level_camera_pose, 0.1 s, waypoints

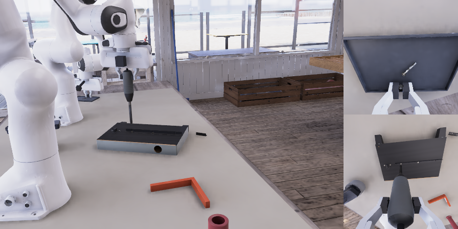R -172 223 1166, 1 100 3, 94 0 -34, 38. L -524 468 1876, 0 100 0, -95 0 32, 6. Camera 486, -1 31 95, 100 4 0
R457556541501600503594500466038 L369617719500600500405500532006

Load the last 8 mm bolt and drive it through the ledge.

R457555541501600502594500466000 L368616719499600499405500532007
